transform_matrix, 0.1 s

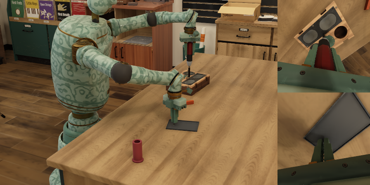R 536 -289 27, 0 0 -100, 76 -65 0, 4. L 606 207 215, 0 0 -100, -98 -18 0, 31. Base. Camera 593 -1972 855, -12 92 -38, 99 12 -3
right matrix: 0.651 0.759 -0.001 0.536 0.759 -0.651 -0.003 -0.289 -0.003 0.001 -1.000 0.027; gripper: 0.004
left matrix: 0.175 -0.985 -0.003 0.606 -0.985 -0.175 0.001 0.207 -0.002 0.002 -1.000 0.215; gripper: 0.031
base: 0.000 0.000 0.000

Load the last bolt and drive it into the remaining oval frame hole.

right matrix: 0.582 0.813 -0.021 0.532 0.812 -0.583 -0.023 -0.297 -0.031 -0.004 -1.000 0.038; gripper: 0.015
left matrix: 0.175 -0.985 0.000 0.606 -0.985 -0.175 0.004 0.207 -0.004 0.000 -1.000 0.213; gripper: 0.018
